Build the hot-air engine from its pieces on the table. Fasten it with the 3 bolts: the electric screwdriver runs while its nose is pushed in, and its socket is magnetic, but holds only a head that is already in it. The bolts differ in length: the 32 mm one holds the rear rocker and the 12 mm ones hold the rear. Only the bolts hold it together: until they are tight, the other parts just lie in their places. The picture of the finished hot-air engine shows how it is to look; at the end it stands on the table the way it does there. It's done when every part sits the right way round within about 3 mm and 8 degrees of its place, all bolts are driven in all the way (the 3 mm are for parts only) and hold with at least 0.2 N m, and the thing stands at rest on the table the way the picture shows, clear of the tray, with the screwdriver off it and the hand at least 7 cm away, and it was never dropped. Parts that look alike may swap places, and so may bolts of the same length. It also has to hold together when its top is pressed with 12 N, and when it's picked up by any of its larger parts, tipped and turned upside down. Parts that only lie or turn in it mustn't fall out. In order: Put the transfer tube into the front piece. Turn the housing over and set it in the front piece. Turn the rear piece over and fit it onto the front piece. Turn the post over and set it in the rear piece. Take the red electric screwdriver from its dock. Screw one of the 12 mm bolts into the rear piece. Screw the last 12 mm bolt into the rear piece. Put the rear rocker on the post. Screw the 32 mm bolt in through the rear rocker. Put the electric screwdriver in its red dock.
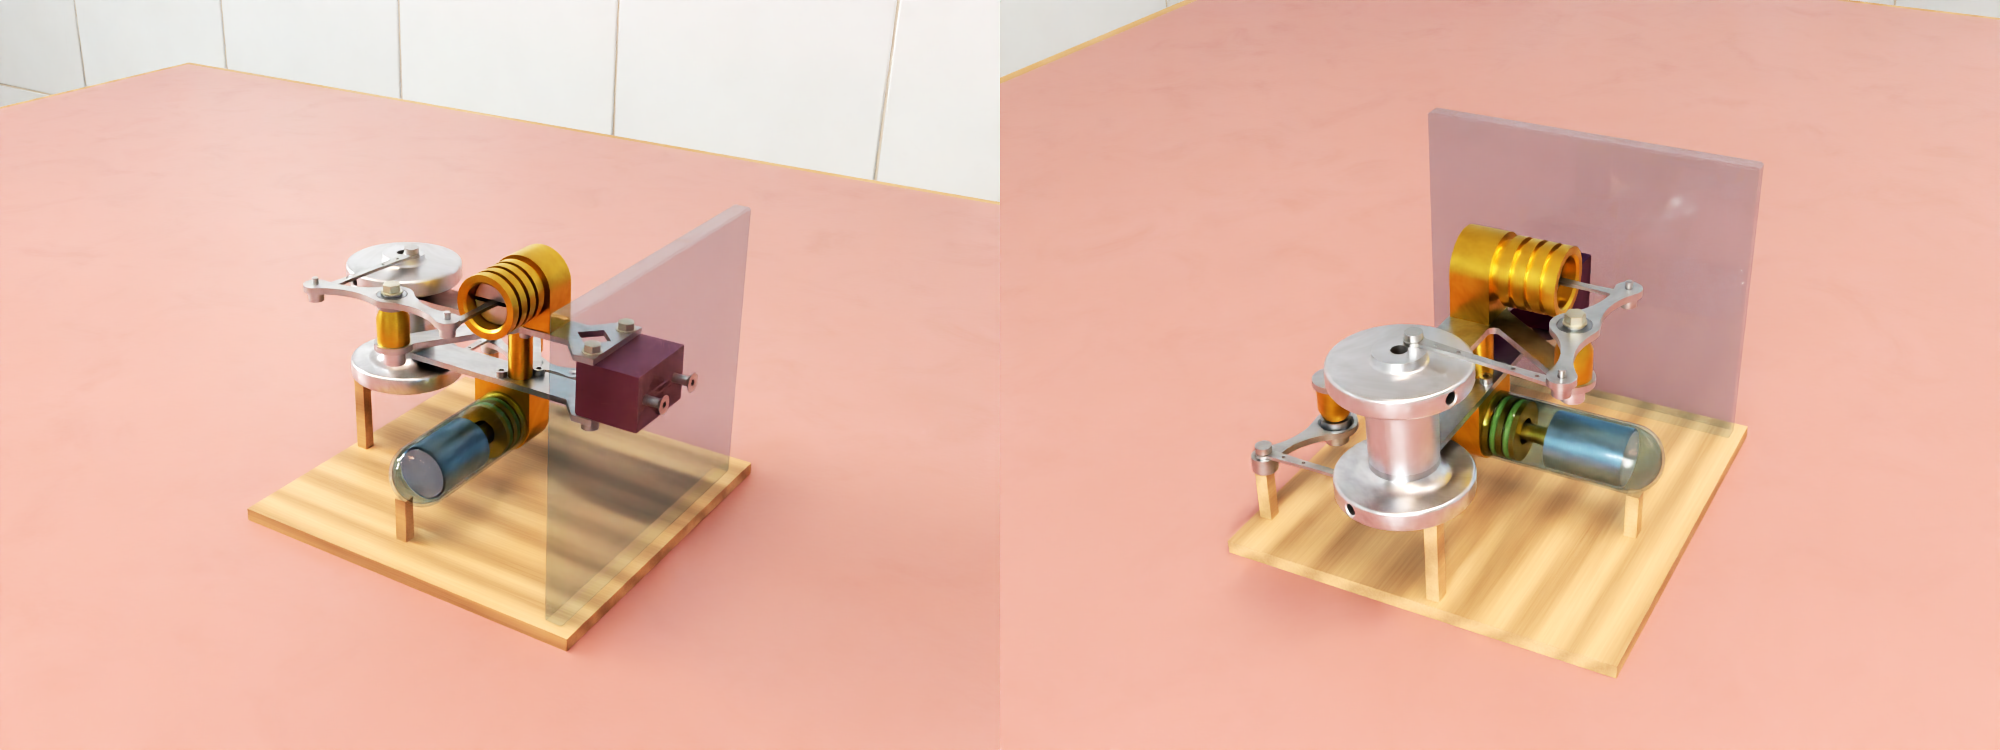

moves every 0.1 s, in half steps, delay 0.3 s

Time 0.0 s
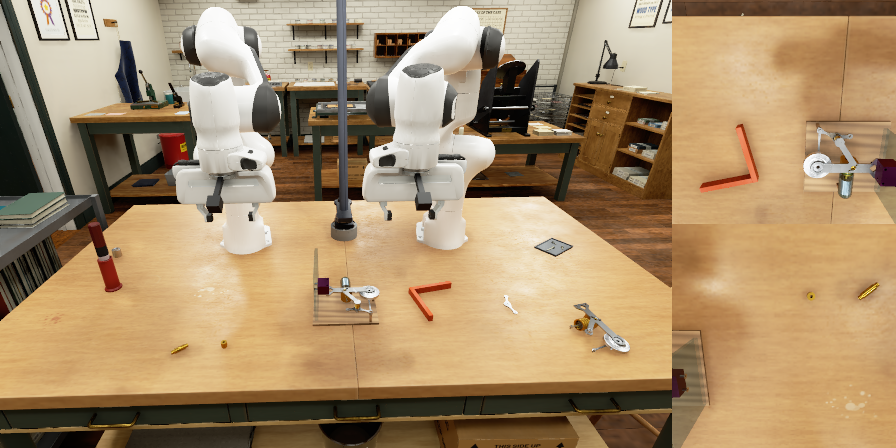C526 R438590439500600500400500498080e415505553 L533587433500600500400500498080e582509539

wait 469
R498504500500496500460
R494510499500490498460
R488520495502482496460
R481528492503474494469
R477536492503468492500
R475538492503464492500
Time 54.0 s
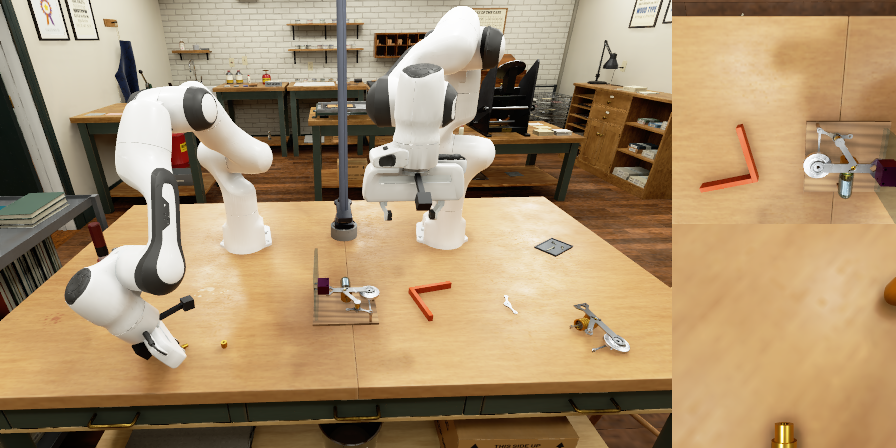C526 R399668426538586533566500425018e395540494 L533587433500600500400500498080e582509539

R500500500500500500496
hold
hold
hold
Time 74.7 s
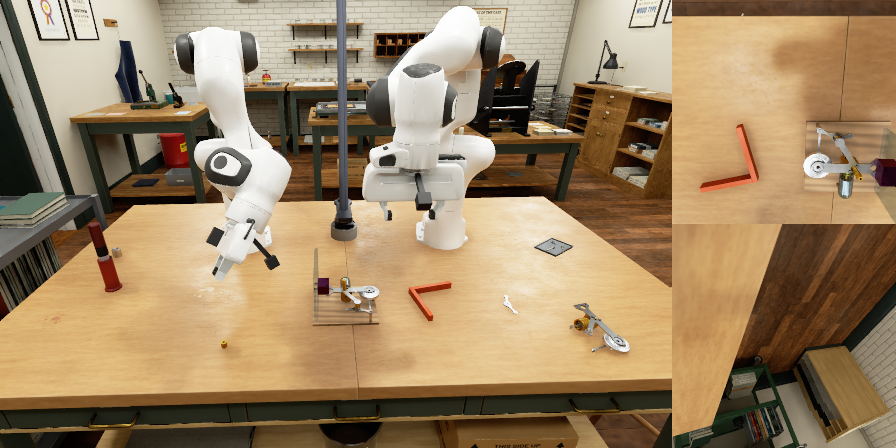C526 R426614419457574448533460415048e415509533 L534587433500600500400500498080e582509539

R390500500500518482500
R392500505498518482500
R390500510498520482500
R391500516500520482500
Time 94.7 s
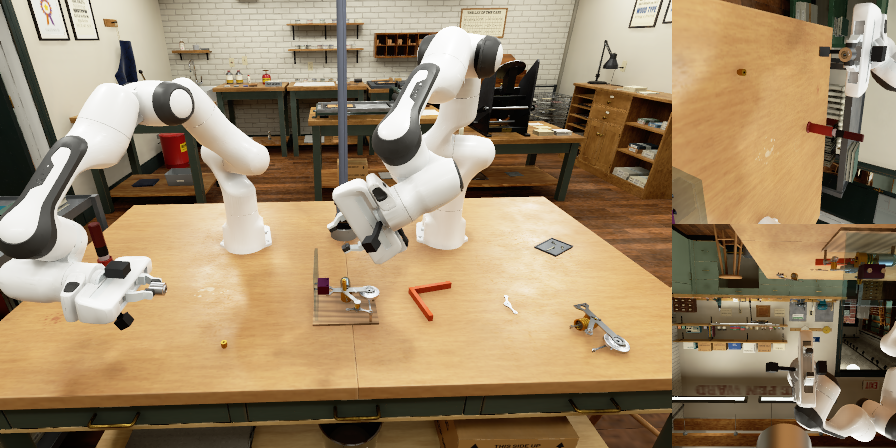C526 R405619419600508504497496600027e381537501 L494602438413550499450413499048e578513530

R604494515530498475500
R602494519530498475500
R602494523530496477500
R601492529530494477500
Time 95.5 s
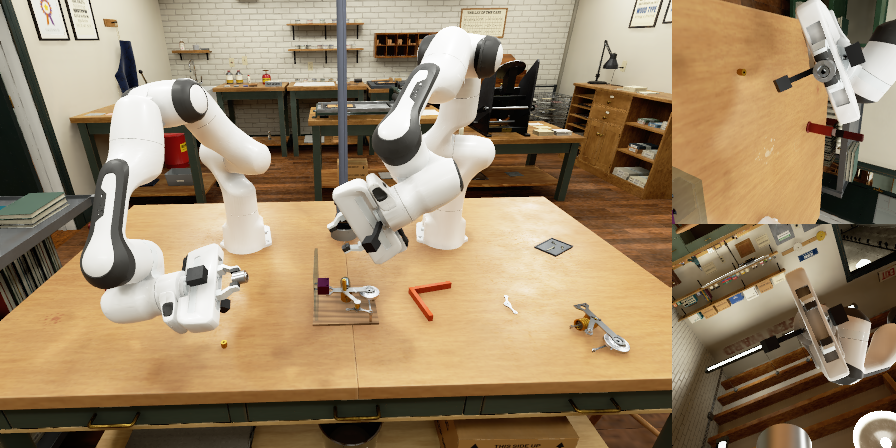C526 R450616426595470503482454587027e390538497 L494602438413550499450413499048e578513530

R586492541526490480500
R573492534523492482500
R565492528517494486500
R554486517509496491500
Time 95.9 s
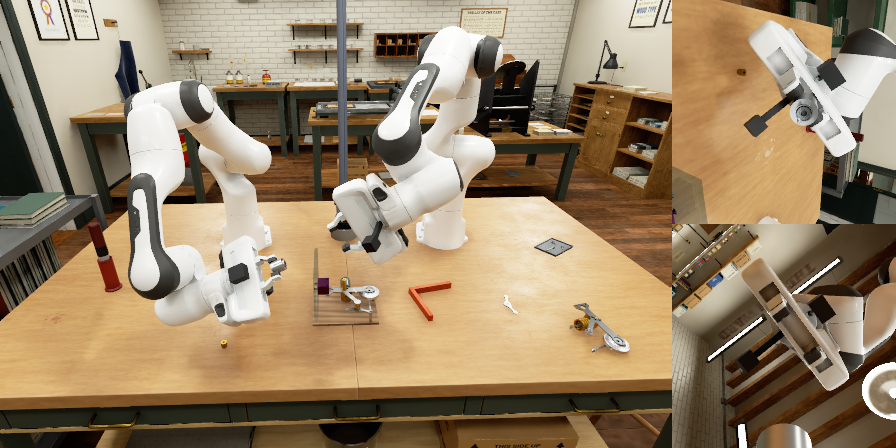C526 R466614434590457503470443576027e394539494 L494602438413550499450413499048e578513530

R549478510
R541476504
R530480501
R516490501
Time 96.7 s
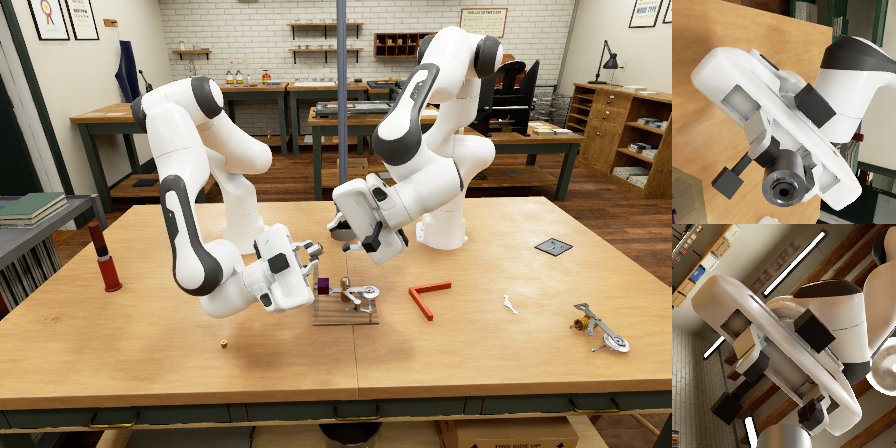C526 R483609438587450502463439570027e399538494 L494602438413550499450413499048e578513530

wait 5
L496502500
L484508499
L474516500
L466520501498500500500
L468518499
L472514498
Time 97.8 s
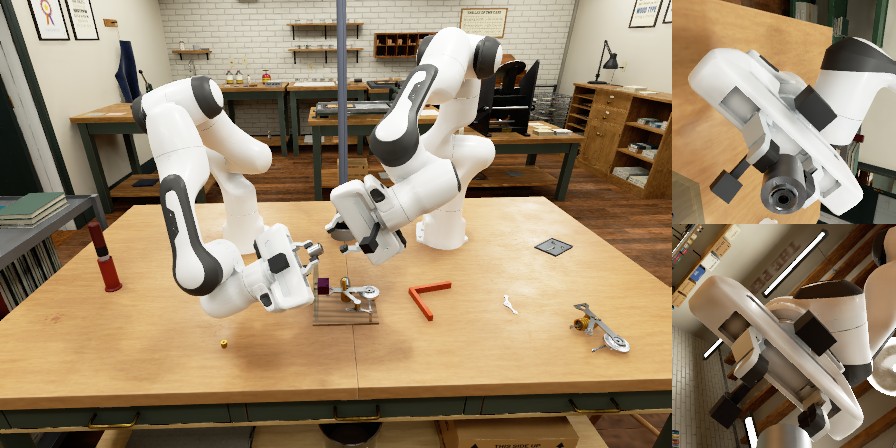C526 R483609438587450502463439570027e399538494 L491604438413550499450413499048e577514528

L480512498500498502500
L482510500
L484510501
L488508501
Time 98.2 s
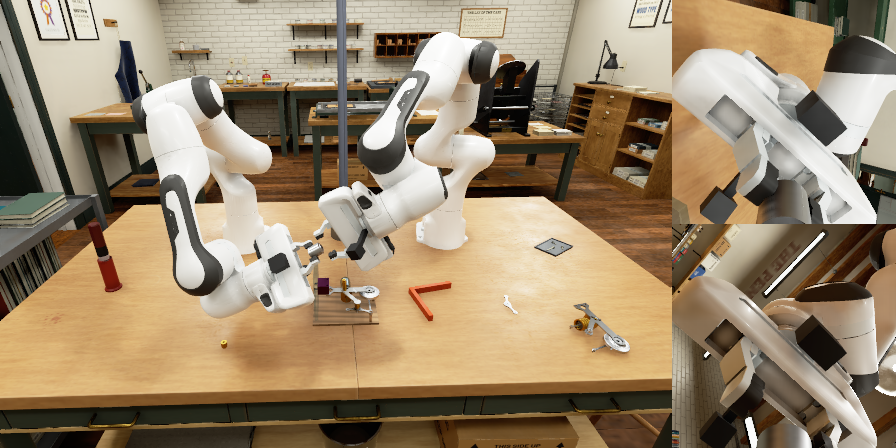C526 R483609438587450502463439570027e399538494 L486607438413550498450413499048e574516525

L494504501500500500460
L498502500500500500460
L500500500500500500460
L500500500500500500465
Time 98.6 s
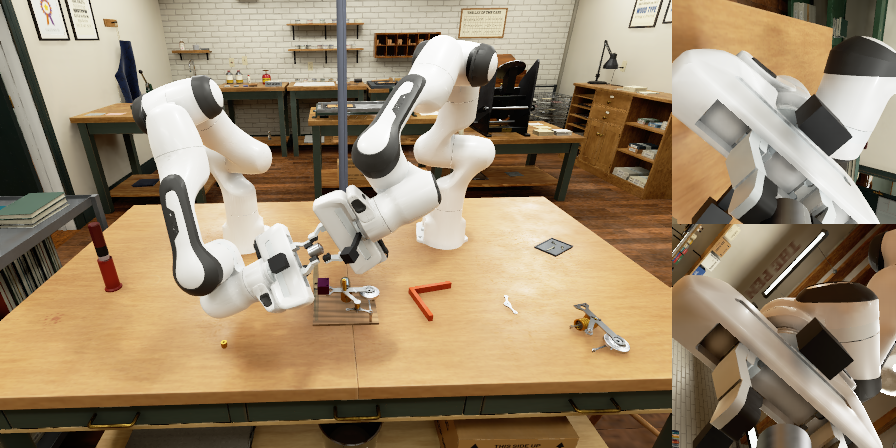C526 R483609438587450502463439570027e399538494 L483609438413549498451413499048e573517524

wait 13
R500500500502500500522
hold
hold
hold
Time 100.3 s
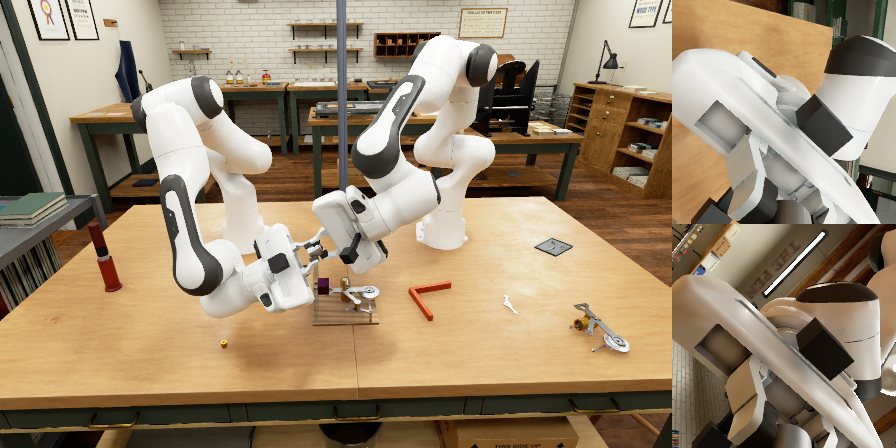C526 R483609438587450502463439570027e399538494 L483609438413549498451413499026e573517524

hold
hold
hold
hold
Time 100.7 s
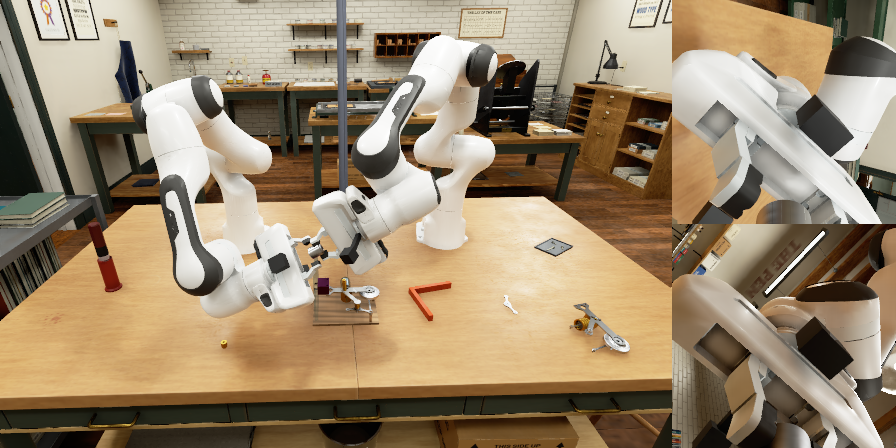C526 R483609438587450502463438570049e399538494 L483609438413549498451413499026e573517524

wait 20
R490506499 L508494499
R474516498 L520488500500500498500
R458524498 L531492505499500492500
R450528498498500502500 L533508515501500484500
R452524498495500510500 L532526523502500476500
R454514498490502521500 L533538529501502468500
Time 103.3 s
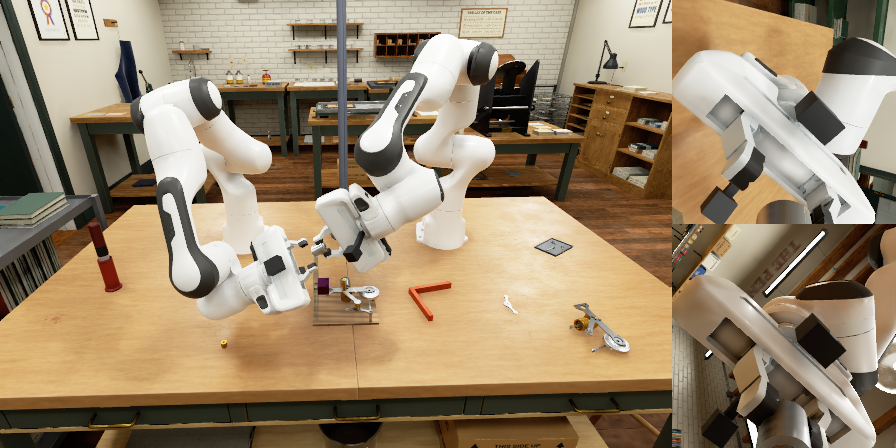C526 R478612438587450501463438570049e397539494 L487607439414551498449414499026e574516526

R460504498485502529500 L531544533499502464500
R462502497483502536500 L533544533499500462500
R466502497483502538500 L535544535501500462500
R463502495485502537500 L535546535501500462500
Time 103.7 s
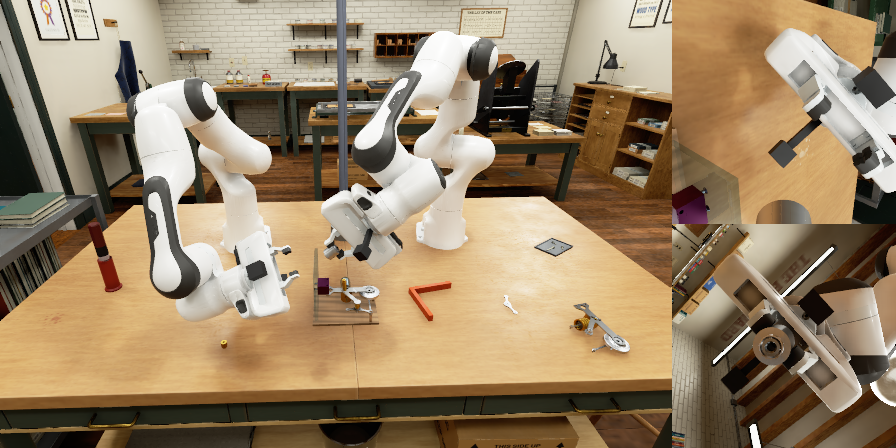C526 R467615438594465504474439575049e395536497 L495615445429570498430429499026e574514530

R463502495485502535500 L533548537501502462500
R461500495483502536500 L534548539501502462500
R463500495483500538500 L535546537501502462500
R463500495483500538500 L535546535501500464500
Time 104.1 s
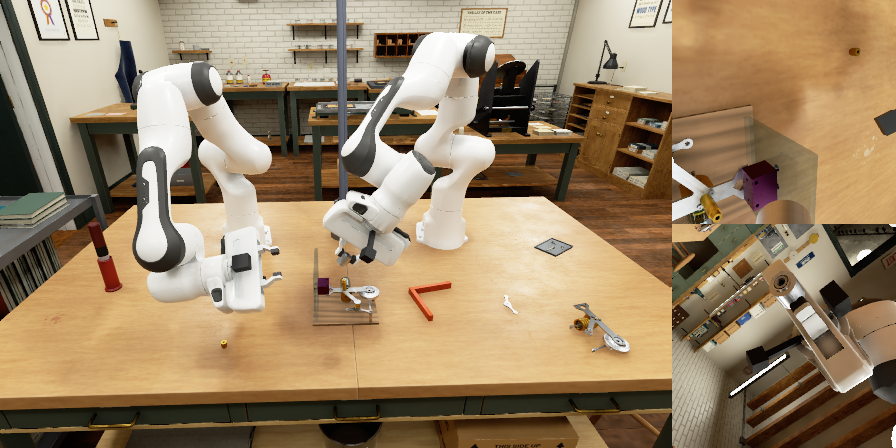C526 R460616437599487504489442581049e398526505 L501624452447585499415447499026e574513533

R463498495483498538500 L535546533501500464500
R463498495483498538500 L535546535501502464500
R463500493483496538500 L533542533501502464500
R465504495485494537500 L531540531501502466500
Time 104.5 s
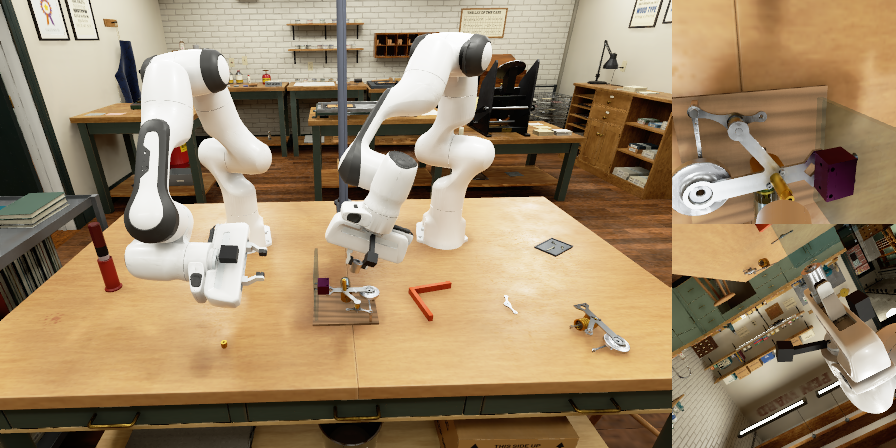C526 R452616436599514504503452587049e401519514 L509633459471596500404471499026e572512534

R463502495485494537500 L524538526500502474500
R463502495485494537500 L520538520500502482500
R461500495485492537500 L511536511499500490500
R461500495487490537500 L505532506
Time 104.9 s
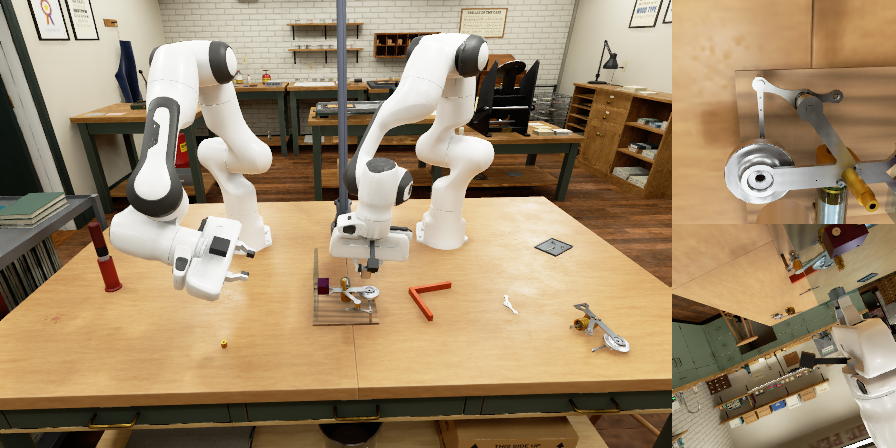C526 R444616435590543504512466593049e405514521 L515643466496600500400496501026e570513534

R459498494487490537500 L500522502500500498500
R461500493487490537500
R461500493487490539500
R461502495489490539500
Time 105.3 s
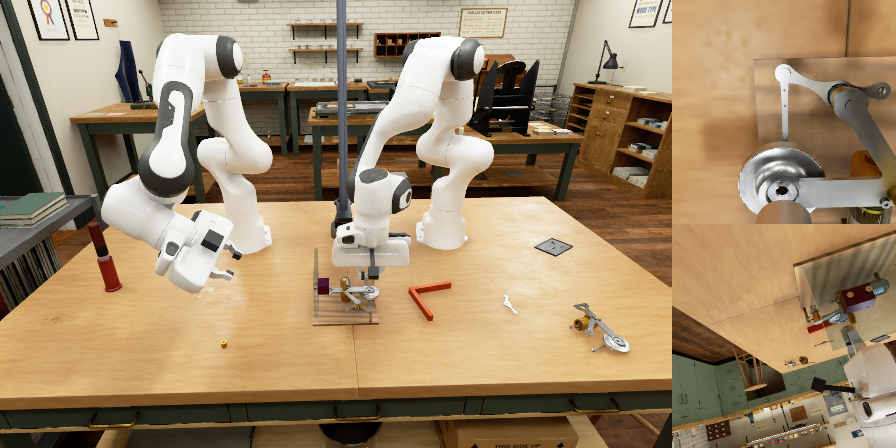C526 R435616434576565504513478597049e407512527 L516648467500600500400500500026e567515531

R459502496489488537500
R460502498491488537500
R459500496491486539500
R461500495493486539500
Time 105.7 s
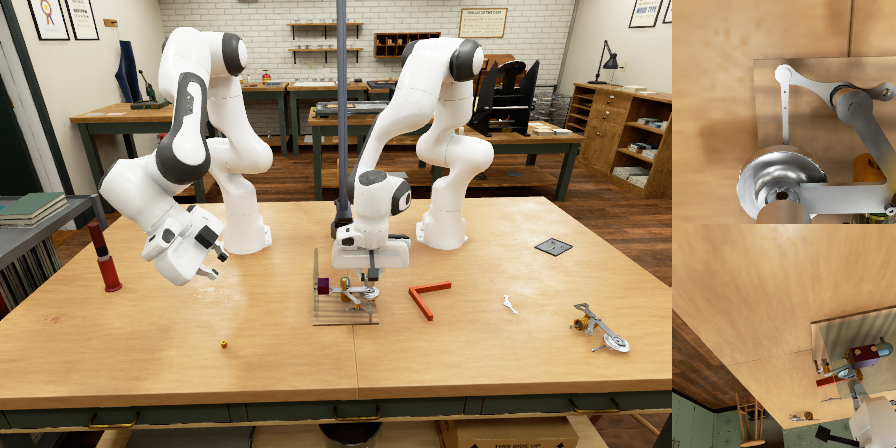C526 R428616433558581503511488599049e409510531 L516648467500600500400500500026e567516531

R460502498493484539500
R460502498493484539500
R460502498495486537500
R462502497495488535500
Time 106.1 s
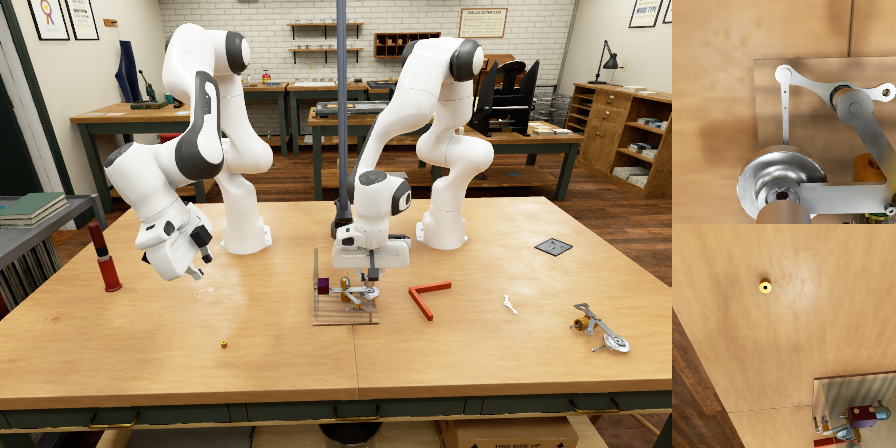C526 R418616432531595503501497600049e410509534 L516648467500600500400500500026e567516531

R466500497495488531500
R472498498496490526500
R480498498498494518500
R488500499499496512500
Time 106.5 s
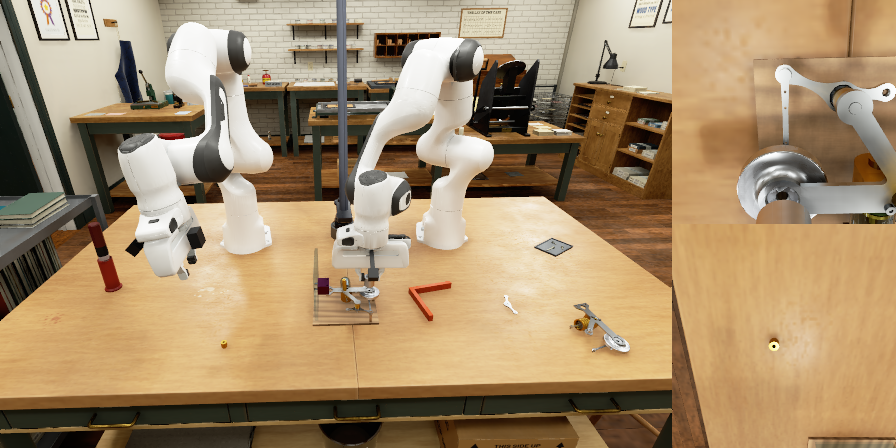C526 R411616431509600501492500600049e411508535 L516648467500600500400500500026e567516531

R494502499499496508500
hold
R500500500
hold
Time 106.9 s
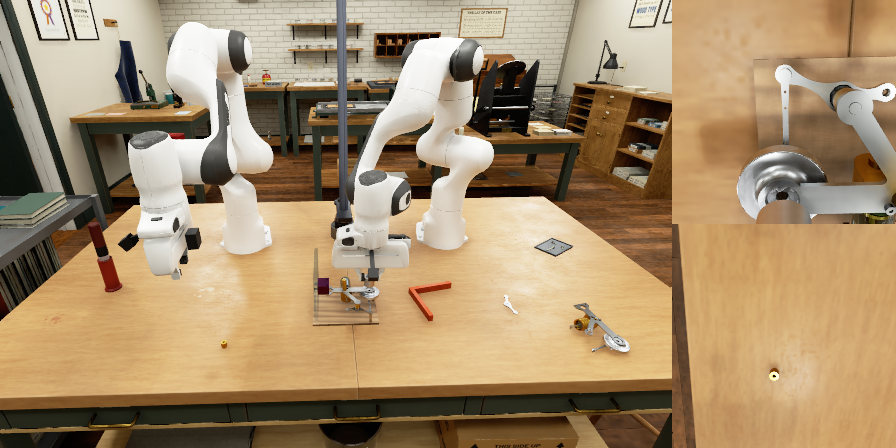C526 R408616431501600500489500599049e411508535 L516648467500600500400500500026e567516531

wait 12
L500502500
L502506498
L502510498
L502510498
hold
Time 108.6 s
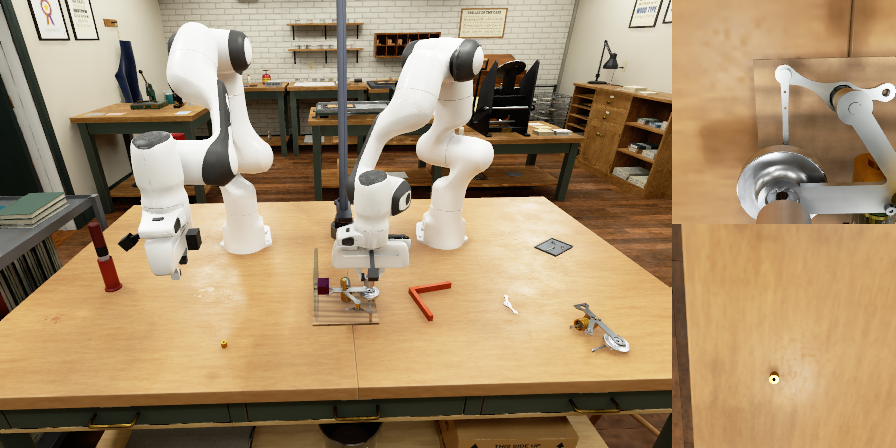C526 R408616431500600500489500599049e411508536 L516649467500600500400500501026e566516531

L500502500
hold
hold
hold
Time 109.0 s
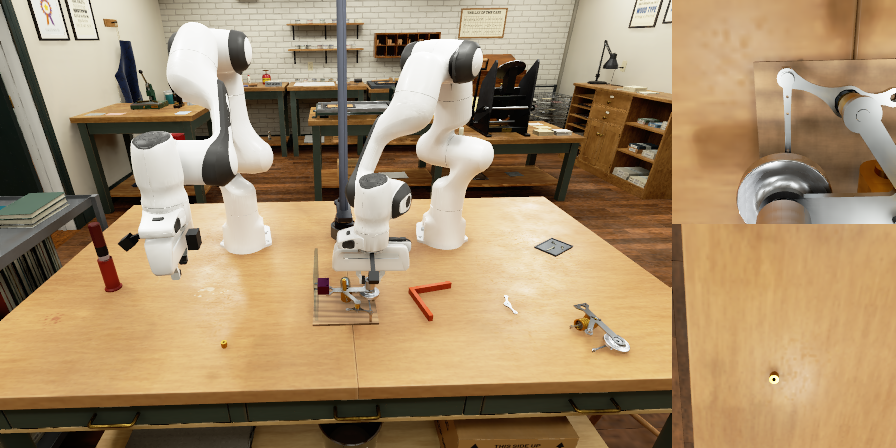C526 R408616431500600500489500599049e411508536 L517650466500600500400500500026e566516530

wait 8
L500502500
L500506500
L500508500
L500506500
L500504500
hold
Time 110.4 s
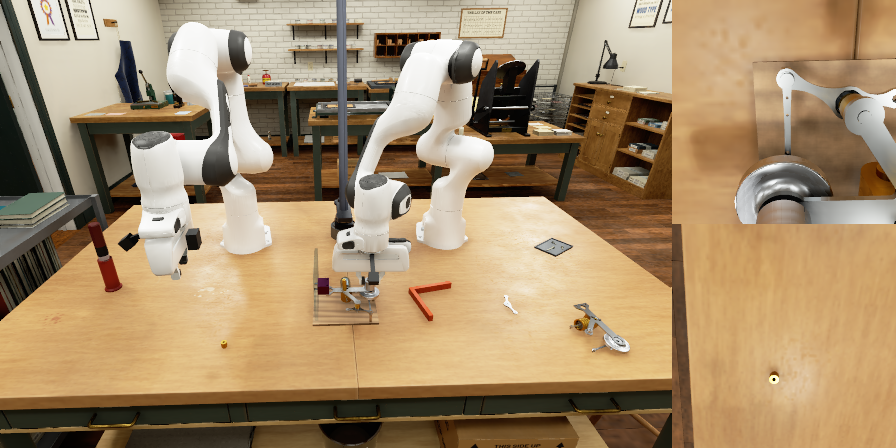C526 R408616431500600500489500599049e411508536 L517651466500600500400500500026e565517529

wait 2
Le505500493
hold
L500502500500500500515
hold
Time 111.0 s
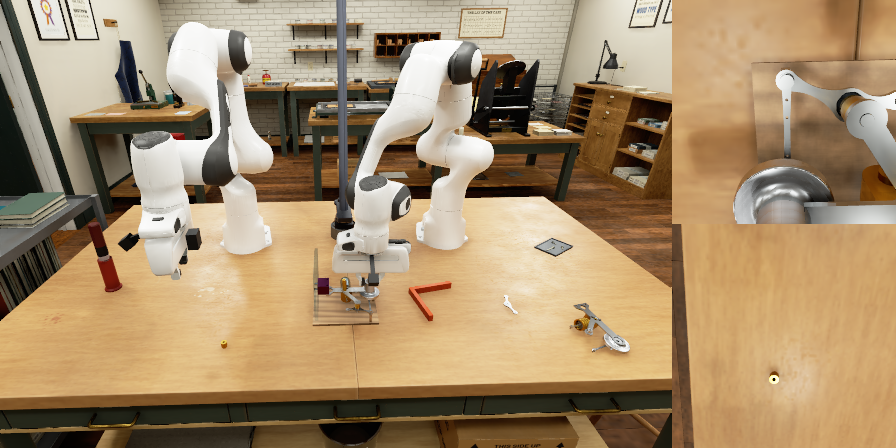C526 R408616431500600500489500599049e411508536 L517652466500600500400500500026e565517529

hold
L500500500
hold
hold
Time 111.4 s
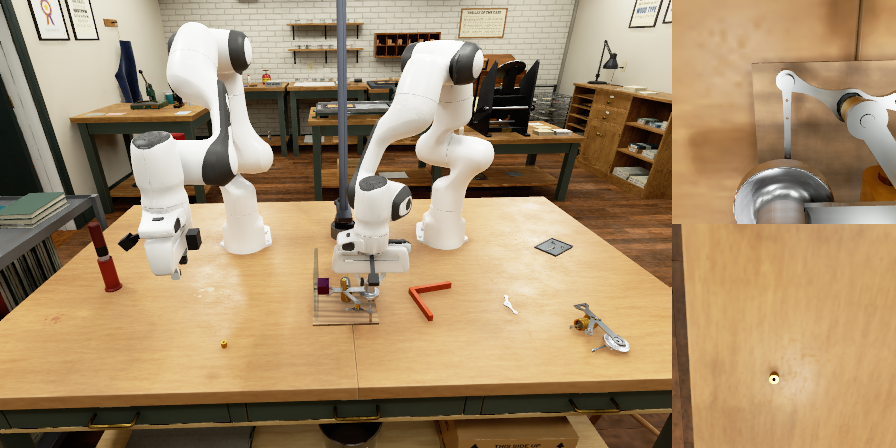C526 R408616431500600500489500599049e411508536 L517652466500600500400500500041e566517528

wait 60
R502500500500500500503 L500498500
R516494503502496496500 L500484500
R535488507505492490500 L500470498
R561482509509486483495 L505462492
R579480511510482477500 L519466486500498500486
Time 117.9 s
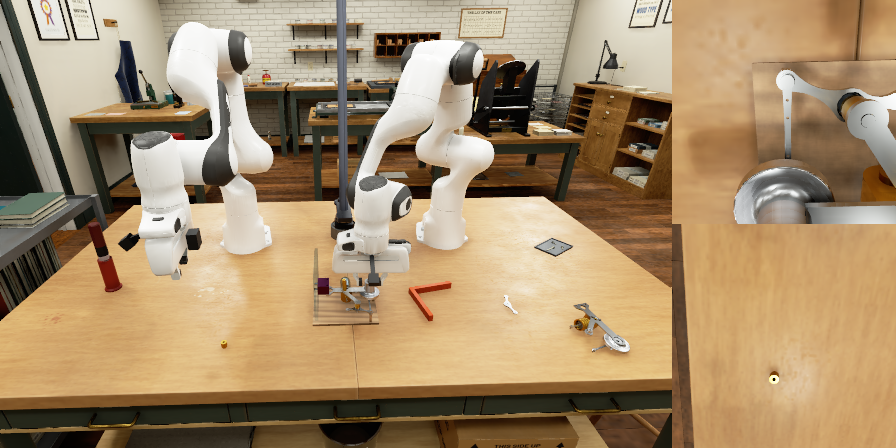C526 R410615431502600501487499599052e411508536 L517650466500600500400500500041e566517529

R593474512512478473500 L542478470502496502500
R598470514513478471500 L562492456504494502500
R602468513513476469500 L580502447504494502500
R602468513511476467500 L583504444502494502500
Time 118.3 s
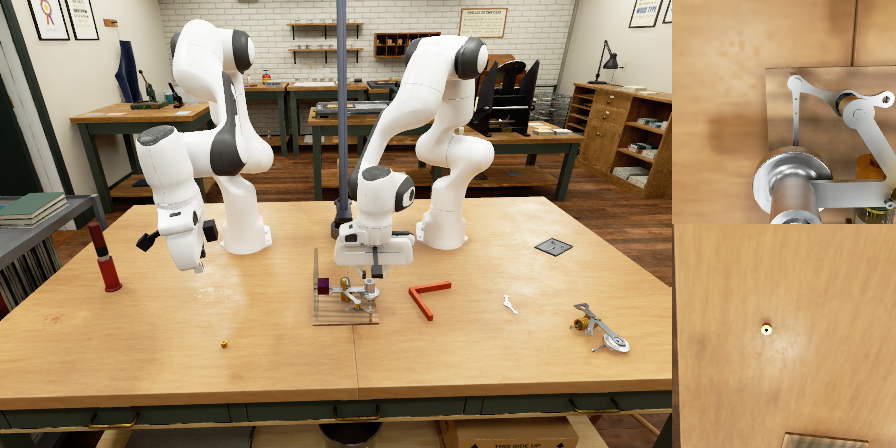C526 R424611433515599508476496597047e413508537 L520644463499600500400499500027e570514532

R602470513509478467500 L588506446502494502500
R600472513509480465500 L590508452504494502500
R600470515509480465500 L595508458504492502500
R600470515507478465500 L597506461504492502500
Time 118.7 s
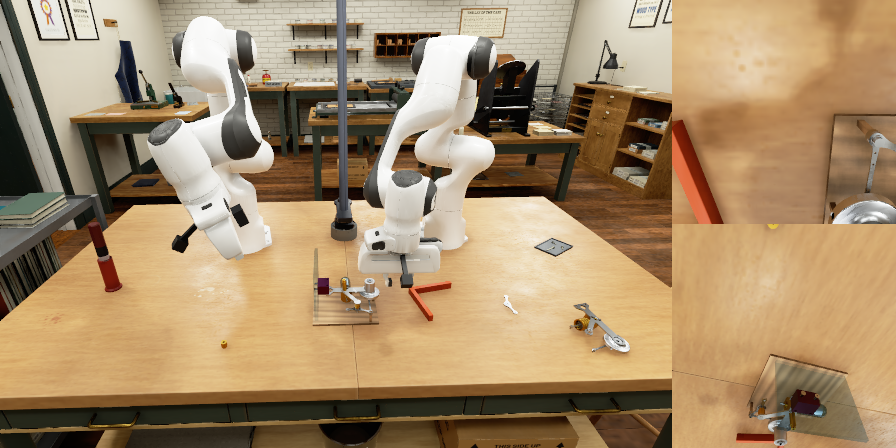C526 R448604436536591520457497590047e415509535 L540645451498600503400498495027e574515528

R602468515505480463500 L599506465502494502500
R602470513505482463500 L602506469502494502500
R602470513505482463500 L602506473504492502500
R602468513505482463500 L602504473
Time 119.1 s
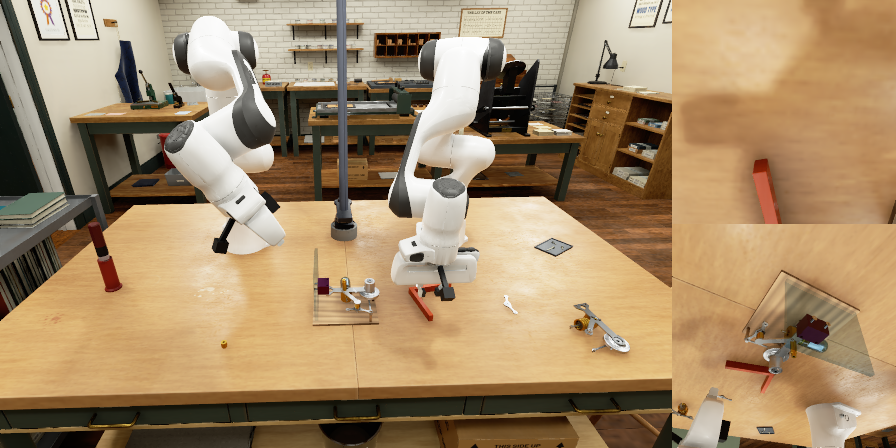C526 R466599439551581530446504584047e416510532 L557646444496600505400496491027e579516524

R598468514503484464500 L604504477502494500500
R591468512501486464500 L605506483504492500500
R579474509501488470500 L603504485504492502500
R563480507502492474500 L603504487504494502500
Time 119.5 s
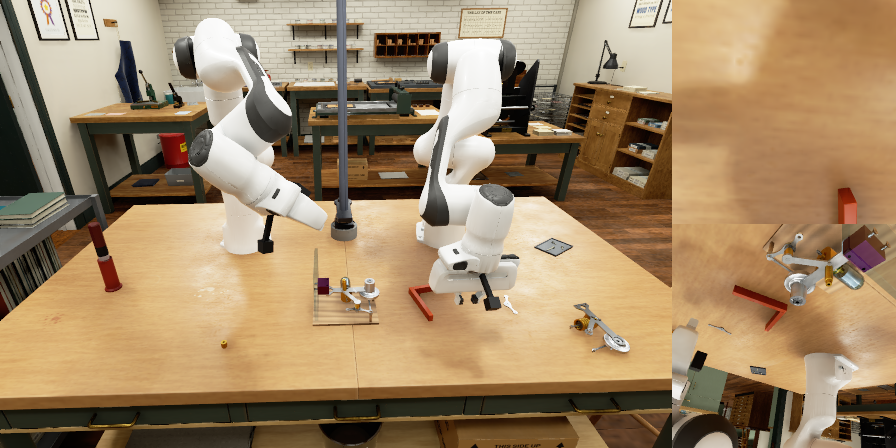C526 R489591442567563540437519576047e418512527 L581647438494600508401496486027e585517520

R545488506502494482500 L601504489502494502500
R530492503501496488500 L601506489502492500500
R516496503501498492500 L604508491504492500500
R506498501 L604510491504494502500
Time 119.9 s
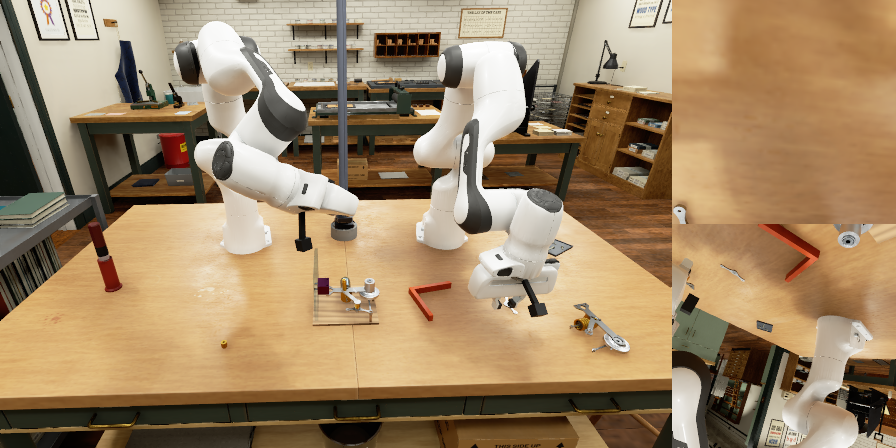C526 R501587443573552545436528572047e419514522 L603648435492599510402494481027e591519517

L608506491504494502500
L606504493504494502500
L604504493502494500500
L604506495502492500500
